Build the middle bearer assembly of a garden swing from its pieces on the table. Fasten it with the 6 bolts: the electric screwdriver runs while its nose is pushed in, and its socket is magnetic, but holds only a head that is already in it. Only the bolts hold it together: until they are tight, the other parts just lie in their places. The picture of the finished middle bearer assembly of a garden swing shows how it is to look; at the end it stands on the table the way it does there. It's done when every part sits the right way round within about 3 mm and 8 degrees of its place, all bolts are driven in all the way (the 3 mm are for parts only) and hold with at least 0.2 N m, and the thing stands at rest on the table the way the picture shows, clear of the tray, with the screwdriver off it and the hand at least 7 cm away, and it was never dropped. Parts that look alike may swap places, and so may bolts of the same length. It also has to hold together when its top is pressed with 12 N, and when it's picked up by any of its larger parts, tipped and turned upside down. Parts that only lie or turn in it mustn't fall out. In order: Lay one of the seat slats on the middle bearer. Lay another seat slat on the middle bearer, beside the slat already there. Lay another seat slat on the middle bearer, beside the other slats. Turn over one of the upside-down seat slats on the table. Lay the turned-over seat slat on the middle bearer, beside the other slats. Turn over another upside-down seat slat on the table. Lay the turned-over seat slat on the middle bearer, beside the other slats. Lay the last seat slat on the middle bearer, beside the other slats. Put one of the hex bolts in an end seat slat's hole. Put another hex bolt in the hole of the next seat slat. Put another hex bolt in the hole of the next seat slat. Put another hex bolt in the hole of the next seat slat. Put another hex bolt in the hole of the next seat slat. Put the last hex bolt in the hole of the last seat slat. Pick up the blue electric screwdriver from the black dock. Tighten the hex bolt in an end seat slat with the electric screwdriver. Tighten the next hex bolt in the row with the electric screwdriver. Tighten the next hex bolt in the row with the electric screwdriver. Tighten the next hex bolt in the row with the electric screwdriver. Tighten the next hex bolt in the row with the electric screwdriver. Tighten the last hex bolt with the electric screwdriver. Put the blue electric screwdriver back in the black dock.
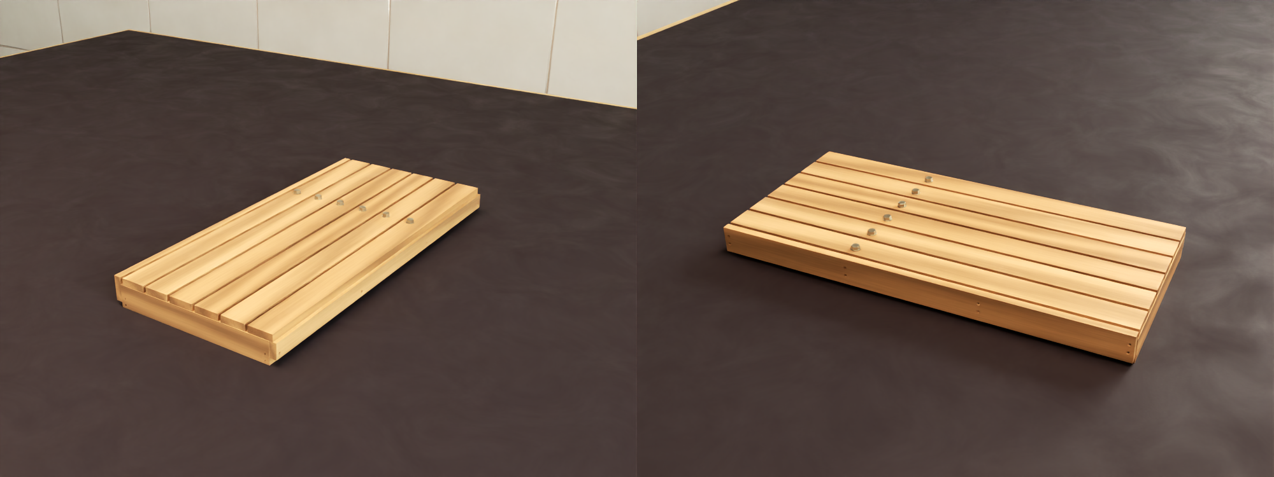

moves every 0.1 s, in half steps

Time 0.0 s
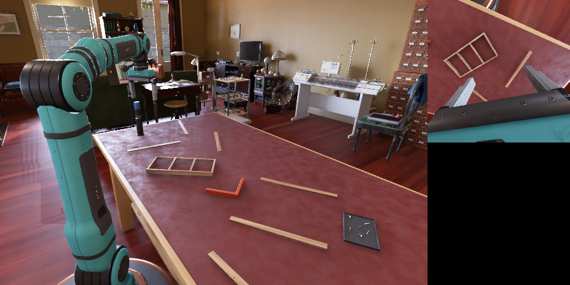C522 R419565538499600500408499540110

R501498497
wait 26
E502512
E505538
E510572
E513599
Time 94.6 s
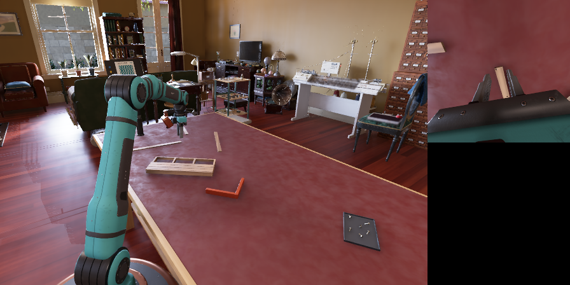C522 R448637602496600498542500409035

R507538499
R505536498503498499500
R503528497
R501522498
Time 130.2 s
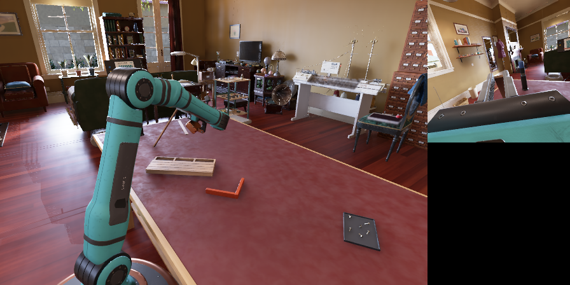C522 R455583569409481536537500593020

R591558464481500452500
R585562464480500444500
R579566466477500436500
R570570470473500431500
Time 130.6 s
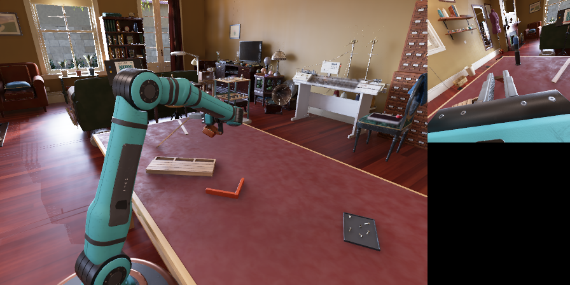C522 R471594563408514537537500593020

R561574476471500427500
R550578480471500426500
R542582481472500423500
R536584483471500421500
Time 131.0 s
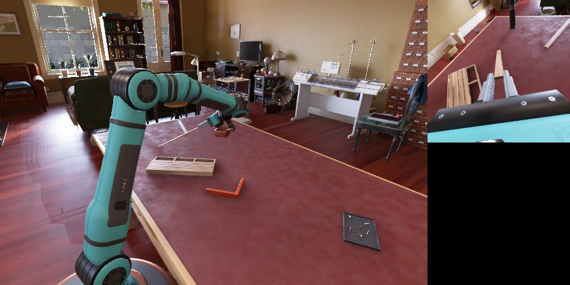C522 R481608559423556530537500593020

R533584485471500421500
R529586486469500422500
R524590490469500422500
R519592493470500424500
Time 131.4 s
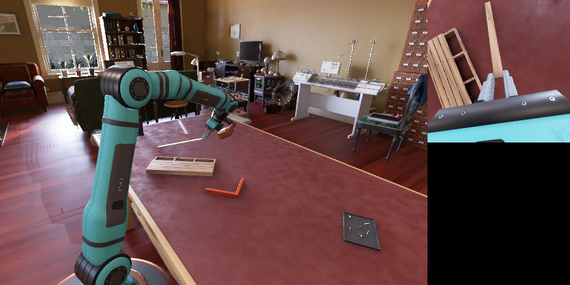C522 R487624556457588517537500593020

R514590492473500427500
R510580494478498438500
R507570495484498453500
R504556499490498469500
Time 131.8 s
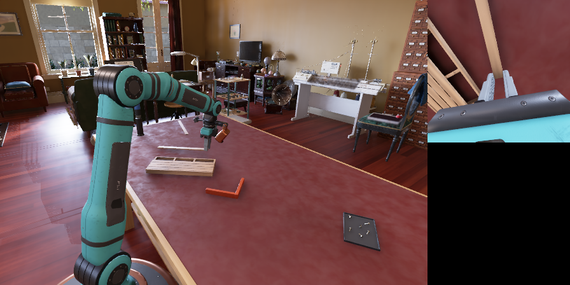C522 R490637555490599504536500593020

R499544498
R499528498497500493500
R497518497
R497508499
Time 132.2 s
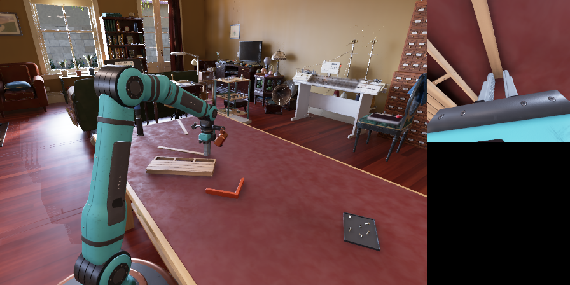C522 R490645555499600500536500593020

hold
R497502499
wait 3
R497502499500500500515
R497502499500500500510
hold
hold
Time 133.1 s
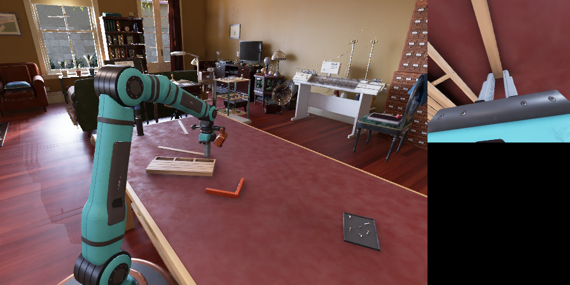C522 R490645555500600500536500593021

hold
hold
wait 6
R499496498
R497490499
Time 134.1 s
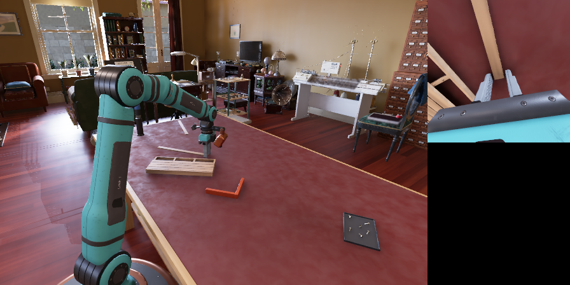C522 R490646555500600500536500593030

R496484500500500500507
R491474504
R481470507500500500506
R463468514
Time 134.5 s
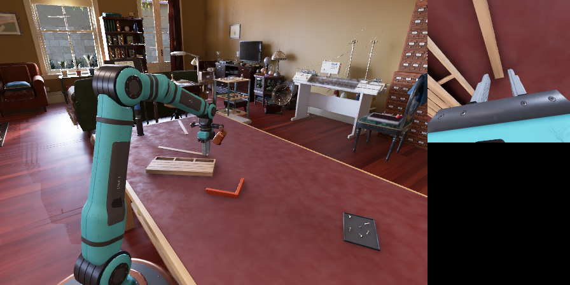C522 R488642556500600500536500593040

R441470520
R417476530
R400482536
R391490540
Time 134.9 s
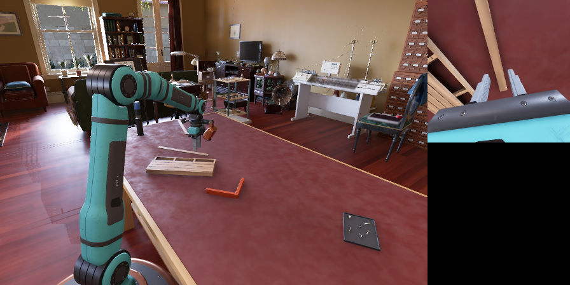C522 R476638560500600500536500593040

R393492539
R405496532
R423496523
R448498516
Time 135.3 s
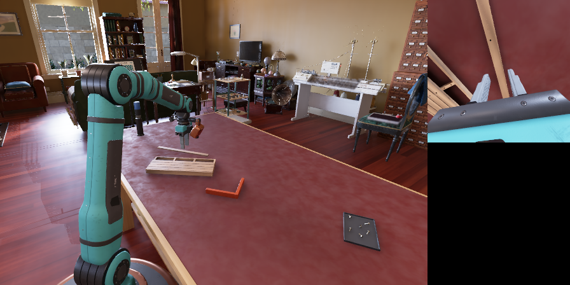C522 R459638566500600500536500593040

R468498510
R485498506
hold
R497496499
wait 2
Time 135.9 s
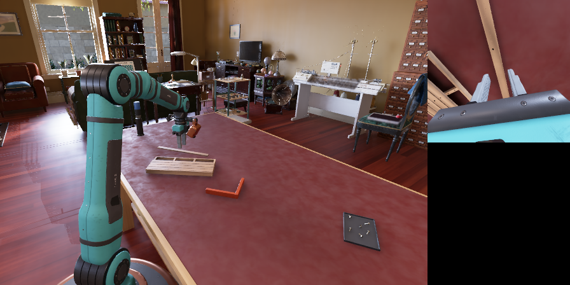C522 R455638568500600500536500593040

R499498498
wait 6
R499500498
R499506498
R499514498502500499497
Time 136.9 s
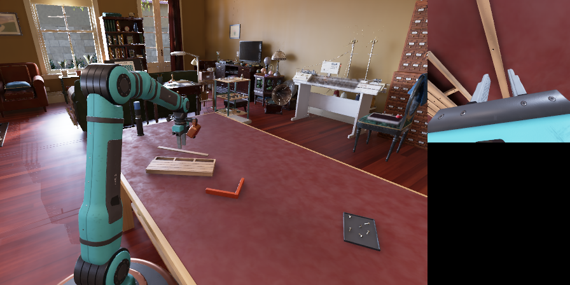C522 R455638568500600500536500593039

R498524501
R498530501502502499497
R498530501
R500524500501500502497
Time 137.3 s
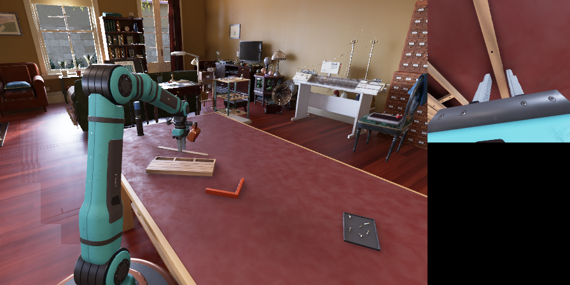C522 R455644568500600501537499593031

R500514500
R500506500500500500500
hold
hold
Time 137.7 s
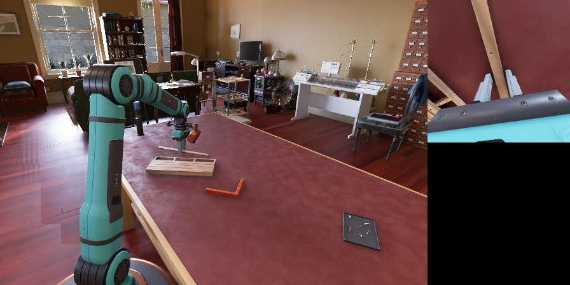C522 R455645569500600501537499593031

hold
R501498497502500499497
hold
R499498498500500500497
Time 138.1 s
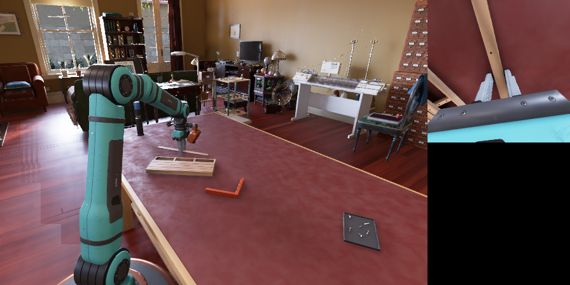C522 R455645568500600501537499593028

hold
R500498500500500500497
hold
R501496497500500500497
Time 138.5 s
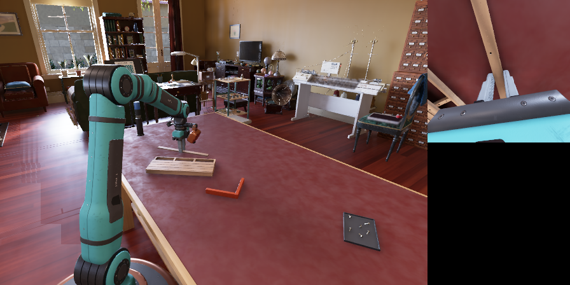C522 R455645569500600501537499593020

hold
R499498498500500500497
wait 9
R499496498
R500490500
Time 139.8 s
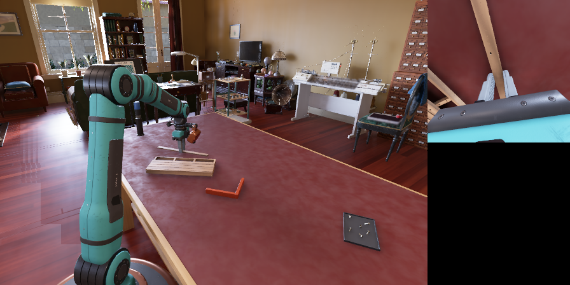C522 R455645569500600501537499593020

R502482499
R502466499
R502452495
R502440484499496503500
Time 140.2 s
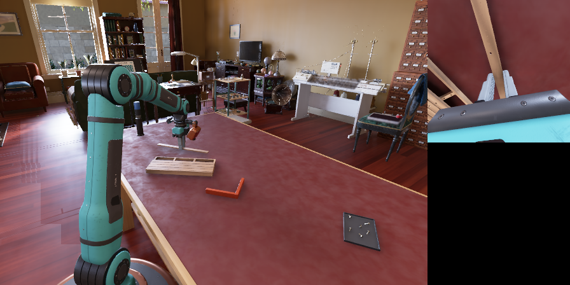C522 R455640568500600501536499593020

R504436466497494503500
R508444443493488503500
R511454421489486504500
R517472398485480505500
